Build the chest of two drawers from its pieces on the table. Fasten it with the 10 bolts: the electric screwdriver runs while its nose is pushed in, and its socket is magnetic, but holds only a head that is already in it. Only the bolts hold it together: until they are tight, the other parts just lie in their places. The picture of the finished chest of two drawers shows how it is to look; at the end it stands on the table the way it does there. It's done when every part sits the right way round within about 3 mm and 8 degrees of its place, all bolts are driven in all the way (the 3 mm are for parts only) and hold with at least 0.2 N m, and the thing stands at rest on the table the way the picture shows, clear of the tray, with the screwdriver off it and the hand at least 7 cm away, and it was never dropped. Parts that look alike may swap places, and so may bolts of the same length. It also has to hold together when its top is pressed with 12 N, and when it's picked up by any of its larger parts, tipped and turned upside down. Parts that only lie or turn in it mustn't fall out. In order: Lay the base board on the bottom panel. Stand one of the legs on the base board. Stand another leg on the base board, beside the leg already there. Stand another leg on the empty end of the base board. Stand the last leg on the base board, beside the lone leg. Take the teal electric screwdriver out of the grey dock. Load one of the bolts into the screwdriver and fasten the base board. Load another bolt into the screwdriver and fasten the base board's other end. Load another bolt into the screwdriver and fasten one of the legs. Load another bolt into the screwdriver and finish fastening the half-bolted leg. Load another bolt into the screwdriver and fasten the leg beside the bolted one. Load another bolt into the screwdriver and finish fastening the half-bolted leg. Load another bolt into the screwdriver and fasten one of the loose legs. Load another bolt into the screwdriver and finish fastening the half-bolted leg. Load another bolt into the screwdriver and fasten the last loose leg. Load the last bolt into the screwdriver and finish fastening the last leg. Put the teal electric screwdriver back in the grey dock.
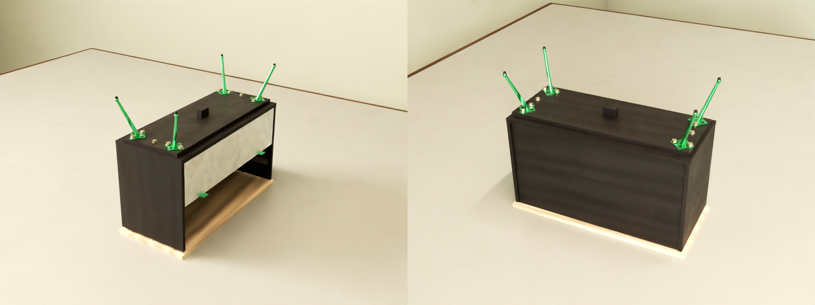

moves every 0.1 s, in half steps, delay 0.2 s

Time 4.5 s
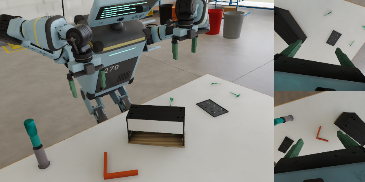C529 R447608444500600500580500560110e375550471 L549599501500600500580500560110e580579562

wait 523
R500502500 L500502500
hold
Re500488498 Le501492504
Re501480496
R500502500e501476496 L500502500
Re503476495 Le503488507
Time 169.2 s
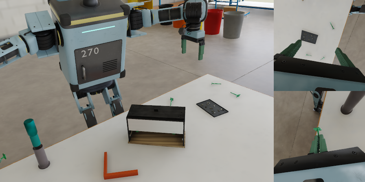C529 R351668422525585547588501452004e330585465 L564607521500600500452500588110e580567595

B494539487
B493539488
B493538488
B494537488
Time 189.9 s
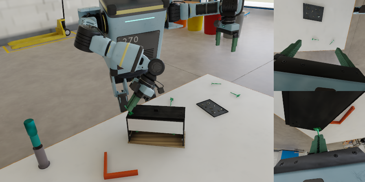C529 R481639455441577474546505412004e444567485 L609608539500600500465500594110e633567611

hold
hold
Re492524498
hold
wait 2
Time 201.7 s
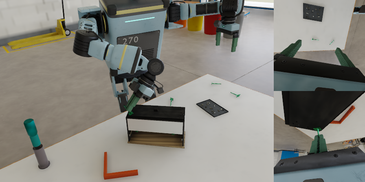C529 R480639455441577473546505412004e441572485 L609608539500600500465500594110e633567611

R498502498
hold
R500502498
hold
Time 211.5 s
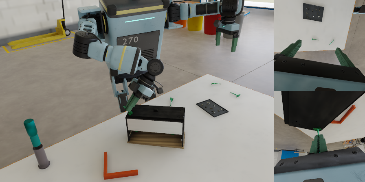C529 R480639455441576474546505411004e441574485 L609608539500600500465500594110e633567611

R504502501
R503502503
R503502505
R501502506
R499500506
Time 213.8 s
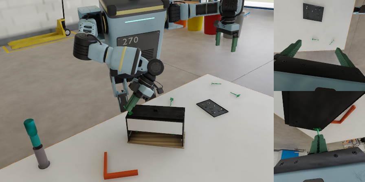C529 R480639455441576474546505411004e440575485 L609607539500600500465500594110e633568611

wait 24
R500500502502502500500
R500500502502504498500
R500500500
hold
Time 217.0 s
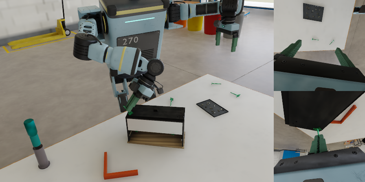C529 R480639455441576475545506411004e441576485 L609607539500600500465500594110e633567611

R499502504
R497502503
hold
R496502501502502500500
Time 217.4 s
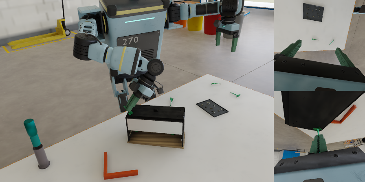C529 R480639455441577475545505411004e440575485 L609608539500600500465500594110e633568611

R496502499
R498500498
hold
R502502498
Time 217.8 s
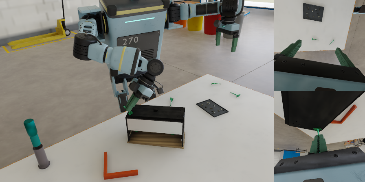C529 R480639455441577476544506410004e440576485 L609608540500600500465500594110e633568611

R502502500
R500502502
hold
hold
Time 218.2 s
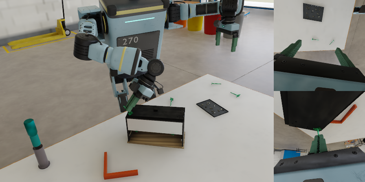C529 R480639455440576476544506410004e441576485 L609607539500600500465500594110e633567611

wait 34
R500502502
R502502502
R502502500
R504502499
R504502501
R503502503
R503502505
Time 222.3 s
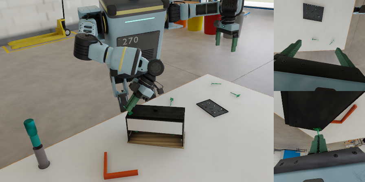C529 R480639455440576476544506410004e441576485 L609607540500600500465500594110e633568611

R501502506
hold
R497502503
R498502502
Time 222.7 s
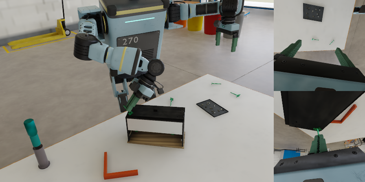C529 R480639455440576475544505410004e441576485 L609608539500600500465500594110e633568611

R498502500
R498500498
R500500498
R502502498
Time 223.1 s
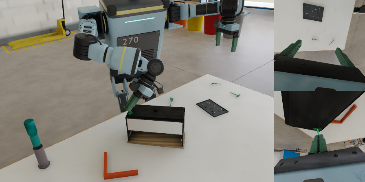C529 R480639455441577476544506410004e440576485 L609608539500600500465500594110e633568611

hold
R502502502
hold
hold
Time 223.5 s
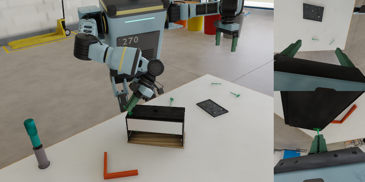C529 R480639455440576476544506410004e441576485 L609607539500600500465500594110e633567611

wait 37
R498502502
R496502501
R496502499
hold
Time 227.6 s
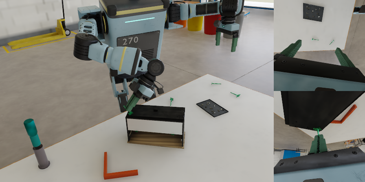C529 R480639455441577476544506410004e440576485 L609608539500600500465500594110e633568611

R498502500
hold
R500502502
R497502503
R495502503
R493502503
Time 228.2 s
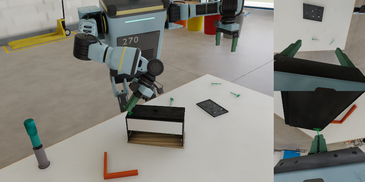C529 R480639455441577475544505410004e440576485 L609608539500600500465500594110e633568611

hold
R494502499
R497502497
hold
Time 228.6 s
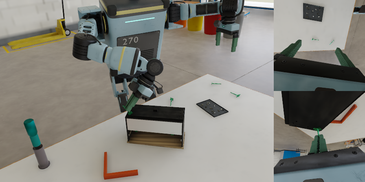C529 R479639455441577476544506410004e440576485 L609608539500600500465500594110e633568611

R500502498
hold
hold
R500502500
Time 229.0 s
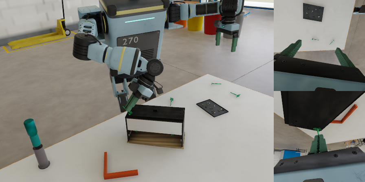C529 R479639455440577476544506410004e440576485 L609607540500600500465500594110e633568611

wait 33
R498502502
hold
R498500502
hold
R498502500
hold
hold
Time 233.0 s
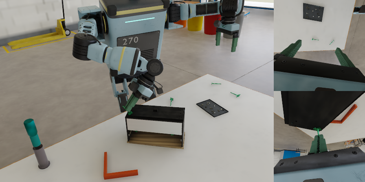C529 R479639455441577476544506410004e440576485 L609607539500600500465500594110e633568611

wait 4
Re496508501
hold
hold
hold
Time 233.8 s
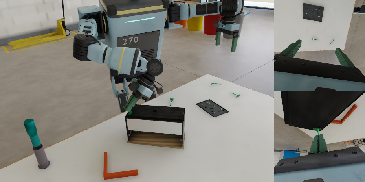C529 R479639455441577476544506410004e439577485 L609607539500600500465500594110e633567611

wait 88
R498500502500500502500
R500500500499500504500
R500500500499500506500
R500500502496500507500
R500500502496500509500
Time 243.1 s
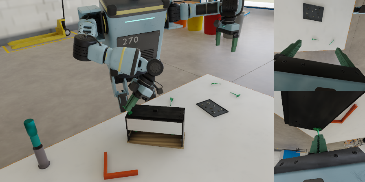C529 R479639455439576476544506410004e441577485 L609608539500600500465500594110e633567611

R500502500496500509500
R500500500496502507500
R500500500496502507500
hold
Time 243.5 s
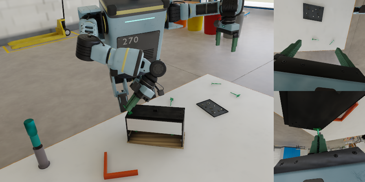C529 R480639455435571473543506410004e444577485 L609607539500600500465500594110e633567611

R500502500
R500502500500500502500
hold
hold
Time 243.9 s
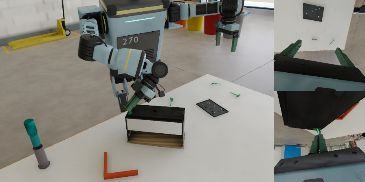C529 R480639455433569473543506410004e445577485 L609607539500600500465500594110e633567611

hold
hold
hold
hold
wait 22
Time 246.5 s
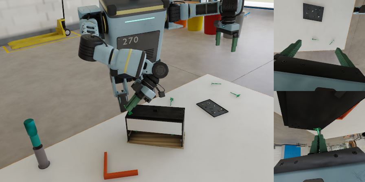C529 R480639455432568473543506410004e446577485 L609608539500600500465500594110e633567611

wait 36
R500500500500500500518
hold
hold
hold
hold
R504494501
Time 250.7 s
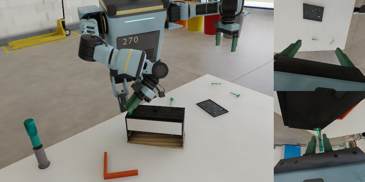C529 R480639455432568473543506410022e446578486 L609607539500600500465500594110e633567611

R509488504e510484500
R521480509e520472502
R530472515e530464504
R530470513
R523478507e523474507
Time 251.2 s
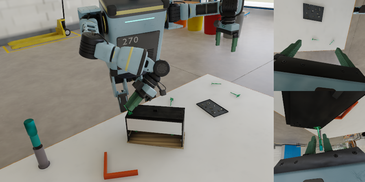C529 R483636457432568473543506410022e450572486 L609607539500600500465500594110e633568611

R512488503
R504494501
R500502502
hold
